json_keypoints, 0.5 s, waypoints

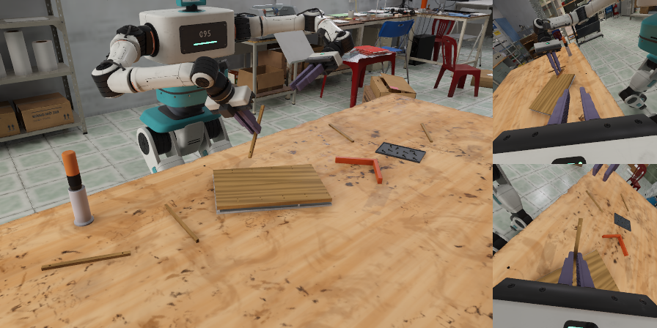R 554 -110 150, -2 65 -76, 89 35 28, 8. L 485 136 220, -1 -89 -46, -97 12 -22, 26. Base. Camera 1366 -812 580, -69 57 -45, 64 77 0
{"right": {"points": [555.5, -188.1, 240.6, 541.1, -114.9, 145.6, 566.1, -105.1, 153.6]}, "left": {"points": [485.7, 242.9, 274.7, 462.5, 138.9, 215.0, 507.1, 133.3, 225.0]}, "base": [0.0, 0.0, 0.000]}

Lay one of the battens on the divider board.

{"right": {"points": [590.4, -217.9, 214.2, 582.8, -202.9, 95.0, 596.3, -187.8, 97.8]}, "left": {"points": [464.8, 237.0, 316.4, 443.4, 195.2, 203.6, 484.3, 176.1, 212.2]}}
